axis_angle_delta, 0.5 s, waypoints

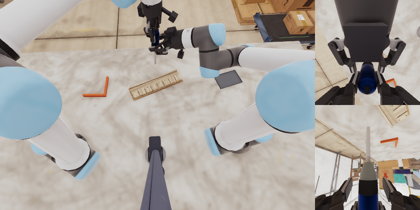R 460 -26 284, 37 80 -47, -91 42 0, 67. L 460 -23 335, -2 -5 -100, -91 42 0, 36. Camera -100 -3 841, 41 -2 -91, -6 -100 0

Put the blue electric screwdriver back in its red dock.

right position: 0.1 0.1 0.0; rotation: 0.92 -0.34 -0.22 0.2; gripper: 2.7
left position: 0.0 0.0 0.1; gripper: 2.6
